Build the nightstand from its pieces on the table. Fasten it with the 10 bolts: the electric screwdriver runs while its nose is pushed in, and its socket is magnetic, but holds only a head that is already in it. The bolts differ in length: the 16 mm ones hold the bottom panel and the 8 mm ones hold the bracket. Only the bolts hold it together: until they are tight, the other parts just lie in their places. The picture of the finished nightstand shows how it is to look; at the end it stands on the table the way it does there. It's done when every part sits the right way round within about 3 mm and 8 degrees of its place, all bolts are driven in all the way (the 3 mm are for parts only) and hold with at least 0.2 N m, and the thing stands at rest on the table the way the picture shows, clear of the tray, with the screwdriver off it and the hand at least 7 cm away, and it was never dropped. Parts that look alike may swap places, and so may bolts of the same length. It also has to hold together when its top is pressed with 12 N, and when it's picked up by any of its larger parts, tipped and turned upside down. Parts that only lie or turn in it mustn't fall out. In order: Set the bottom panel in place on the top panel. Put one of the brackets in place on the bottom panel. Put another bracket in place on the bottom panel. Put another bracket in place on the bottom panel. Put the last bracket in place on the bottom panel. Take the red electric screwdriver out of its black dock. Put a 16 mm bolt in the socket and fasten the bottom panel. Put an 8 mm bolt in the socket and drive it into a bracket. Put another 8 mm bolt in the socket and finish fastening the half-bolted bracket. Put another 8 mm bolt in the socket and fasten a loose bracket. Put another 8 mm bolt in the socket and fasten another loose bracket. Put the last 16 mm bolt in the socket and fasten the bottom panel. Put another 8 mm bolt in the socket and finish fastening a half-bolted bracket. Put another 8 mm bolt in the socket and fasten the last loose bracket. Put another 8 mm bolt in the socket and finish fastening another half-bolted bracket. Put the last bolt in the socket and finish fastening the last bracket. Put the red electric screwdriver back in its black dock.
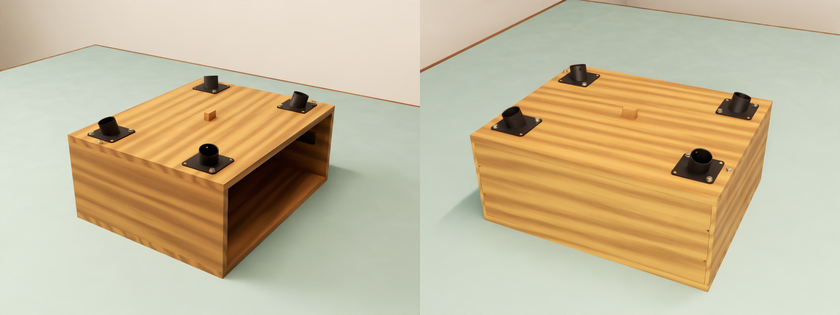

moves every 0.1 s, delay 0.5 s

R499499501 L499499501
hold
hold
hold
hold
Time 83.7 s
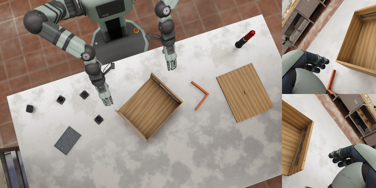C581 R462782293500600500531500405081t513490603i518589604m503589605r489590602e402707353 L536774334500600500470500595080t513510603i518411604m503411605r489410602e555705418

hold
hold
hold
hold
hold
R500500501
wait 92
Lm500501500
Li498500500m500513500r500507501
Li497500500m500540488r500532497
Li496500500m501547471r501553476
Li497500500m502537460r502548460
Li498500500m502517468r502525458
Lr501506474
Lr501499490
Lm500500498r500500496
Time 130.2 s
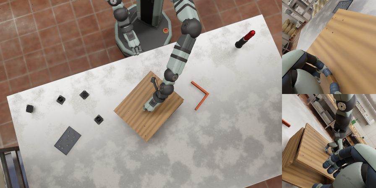C581 R499783352511596476540473413030t512518605i518560605m503561605r490561602e439709430 L514811280498600498570503571006t515474590i515449593m505462553r492464547e561739360

hold
hold
hold
hold
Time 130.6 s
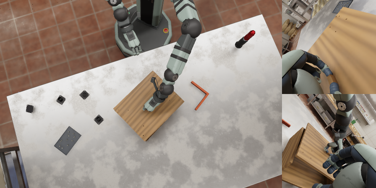C581 R499783352511596476540473413030t512518605i518560605m503561605r490561602e439709430 L514811280498600498570503571006t515474591i516449593m505462553r492464547e561739360

hold
L499498502
L500500502
L500501501
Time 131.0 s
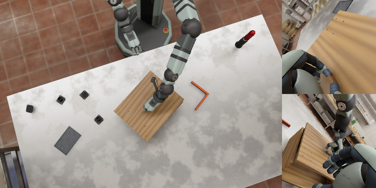C581 R499783352511596476540473413030t512518605i518560605m503561605r490561602e439709430 L514811280498600498570503571006t515474591i515449593m505462553r492464547e561739360

L500503501501500499500
L500504501
L501506501
L501505501
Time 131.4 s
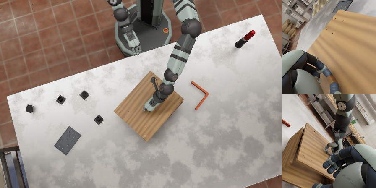C581 R499783352511596476540473413030t512518605i518560605m503561605r490561602e439709430 L514811280498600498570503571006t515474591i515449593m505462553r492464547e561739360

L501505501501500500500
L500503501
L500502502
L500500502500499499500
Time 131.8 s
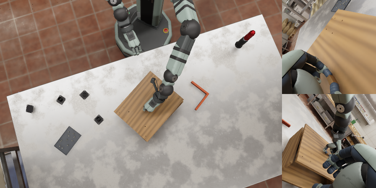C581 R499783352511596476540473413030t512518605i518560605m503561605r490561602e439709430 L514814280499600499570502571006t515474591i515449593m505462553r492464547e560741360

L500499502
hold
hold
hold
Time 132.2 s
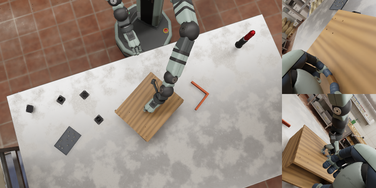C581 R499783352511596476540473413030t512518605i518560605m503561605r490561602e439709430 L515817279499600500570501571006t515474591i515449593m505462553r492464547e559743359

hold
hold
hold
hold
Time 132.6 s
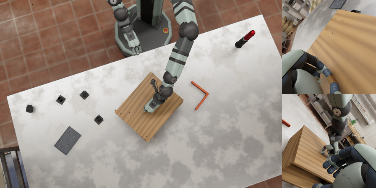C581 R499783352511596476540473413030t512518605i518560605m503561605r490561602e439709430 L515818279500600500570500572006t515474591i515449593m505462553r492464547e558743359

hold
hold
Li502512493
hold
hold
Lt500489494
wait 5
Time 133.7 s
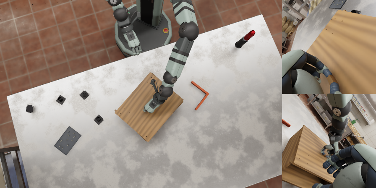C581 R499783352511596476540473413030t512518605i518560605m503561605r490561602e439709430 L515818279500600500570500572006t515474591i515449593m505462553r492464547e558743359

hold
hold
hold
hold
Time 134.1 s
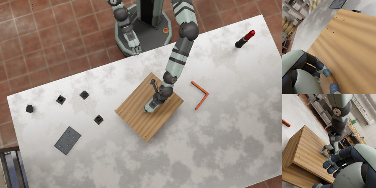C581 R499783352511596476540473413030t512518605i518560605m503561605r490561602e439709430 L515818279500600500570500572006t515475591i515449593m505462553r492464547e558743359

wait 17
Lt501489495
hold
hold
hold
hold
hold
hold
hold
hold
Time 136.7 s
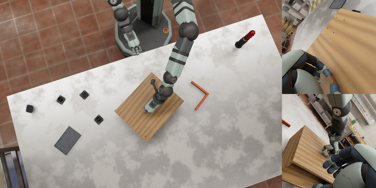C581 R499783352511596476540473413030t512518605i518560605m503561605r490561602e439709430 L515818279500600500570500572006t515475591i515449593m505462553r492464547e558743359

hold
hold
hold
hold
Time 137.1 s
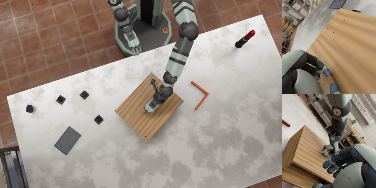C581 R499783352511596476540473413030t512518605i518560605m503561605r490561602e439709430 L515818279500600500570500572006t515475591i515449593m505462553r492464547e558743359

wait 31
Lt500489495i502512492
hold
hold
hold
hold
hold
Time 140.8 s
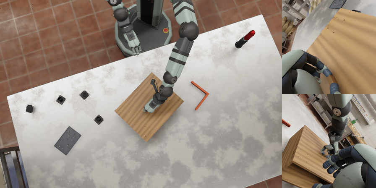C581 R499783352511596476540473413030t512518605i518560605m503561605r490561602e439709430 L515818279500600500570500572006t515475591i515449593m505462553r492464547e558743359

hold
hold
hold
hold
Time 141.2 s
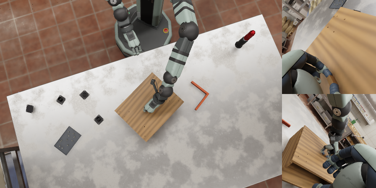C581 R499783352511596476540473413030t512518605i518560605m503561605r490561602e439709430 L515818279500600500570500572006t514475591i515449593m505462553r492464547e558743359

hold
hold
Lt501489495
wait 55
Lt502489495
hold
hold
hold
L500498502500499500500
L499499502
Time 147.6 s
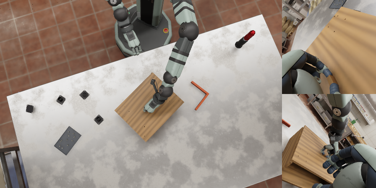C581 R499783352511596476540473413030t512518605i518560605m503561605r490561602e439709430 L515818279500600500570500572006t514475591i515449593m505462553r492464547e558743359

L499500502i502511493
L499500502
L500501502
L500500502
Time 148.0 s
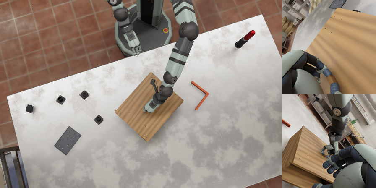C581 R499783352511596476540473413030t512518605i518560605m503561605r490561602e439709430 L515818279500600500570500572006t515475591i515449593m505462553r492464547e558743359

L500501502t500488495i502511494
hold
hold
hold
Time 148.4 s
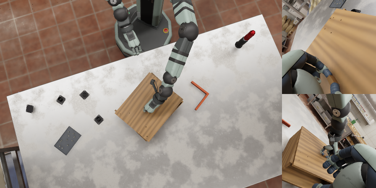C581 R499783352511596476540473413030t512518605i518560605m503561605r490561602e439709430 L515819279499600500569500572006t516475591i515449593m505462553r492464547e558744359

hold
hold
hold
hold
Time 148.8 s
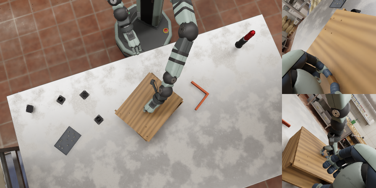C581 R499783352511596476540473413030t512518605i518560605m503561605r490561602e439709430 L515819279499600500569501572006t515475591i515450592m505462553r492464547e558744358

hold
hold
hold
hold
hold
hold
hold
hold
hold
Lt499489494
hold
Lt499488494
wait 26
Lt498488494
hold
hold
hold
hold
L501500502
L501499502
L500498502500501500500
L500497502500502500500
L500496502500502500500
L500495502500502500500t501489495i502511494
L500495502499502500500
L499496502499502500500t502489495
L500500503500502500500t501493497i501506497
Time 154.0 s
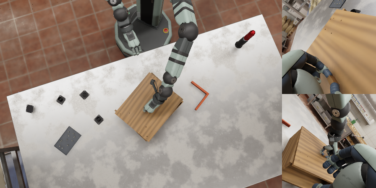C581 R499783352511596476540473413030t512518605i518560605m503561605r490561602e439710430 L515819279499600500570500572006t515475591i515450592m505462553r492464547e558744358

L499498502500502500500
L500499501500500500500t501494498i501505498
Li501506498
Lt501493497i501507497
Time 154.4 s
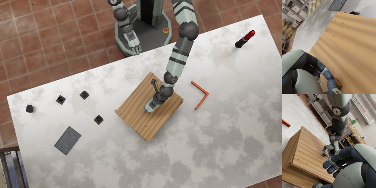C581 R499783352511596476540473413030t512518605i518560605m503561605r490561602e439709430 L515817280499600500572501570000t515467588i517458588m505462552r492464547e558743359

Li501507497
Lt501492496i501507496
Lt501491496i501508496
hold
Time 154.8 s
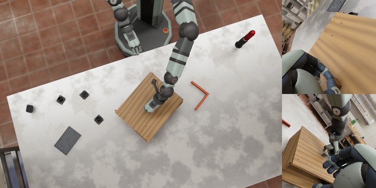C581 R499783352511596476540473413030t512518605i518560605m503561605r490561602e439709430 L515818280499600500573501569000t515467588i517458589m505462552r492464547e559743359

hold
L499498502i502508495
Lt502490495
L500499502
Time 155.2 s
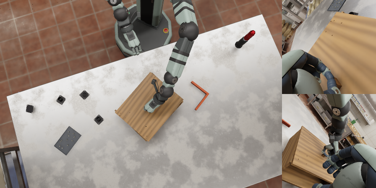C581 R499783352511596476540473413030t512518605i518560605m503561605r490561602e439709430 L515818280499600500572501569000t515467589i517459590m505462552r492464547e558744359

hold
Lt501490495
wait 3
Li502509494
hold
L499498501
hold
L500500502
L500500502
hold
L500498502
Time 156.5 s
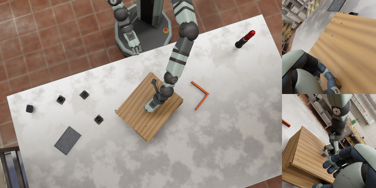C581 R499783352511596476540473413030t512518605i518560605m503561605r490561602e439709430 L515817280499600500572501569000t514466590i516459591m505462552r492464547e559743359

hold
L500500502
hold
hold
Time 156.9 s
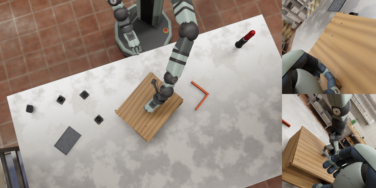C581 R499783352511596476540473413030t512518605i518560605m503561605r490561602e439709430 L515817280499600500572501569000t514466590i516459591m505462552r492464547e558743359

L499498501
hold
hold
L500500502
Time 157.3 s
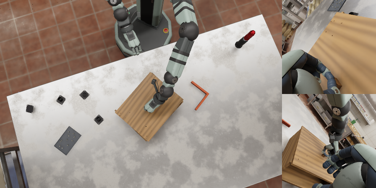C581 R499783352511596476540473413030t512518605i518560605m503561605r490561602e439709430 L515817280499600500572501569000t514466590i516459591m505462552r492464547e559743359

hold
L500498502
hold
L500500502
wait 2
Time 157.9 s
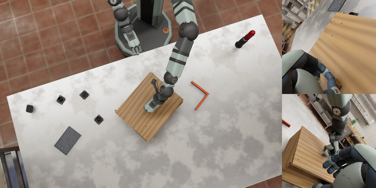C581 R499783352511596476540473413030t512518605i518560605m503561605r490561602e439709430 L515817280499600500572501569000t514466590i516458591m505462552r492464547e558743359

L500498501
hold
L499500502
L499500502
L499498502
hold
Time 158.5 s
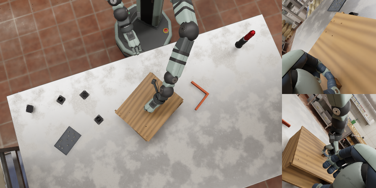C581 R499783352511596476540473413030t512518605i518560605m503561605r490561602e439709430 L515817280499600500572501569000t514466590i516459591m505462552r492464547e559743359

L500500501
hold
L500498502
hold
L500500502
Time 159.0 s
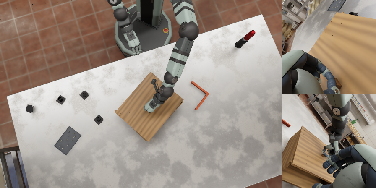C581 R499783352511596476540473413030t512518605i518560605m503561605r490561602e439709430 L515817280499600500572501569000t514466590i516459591m505462552r492464547e558743359

L500500502
L500498502
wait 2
L499500501
hold
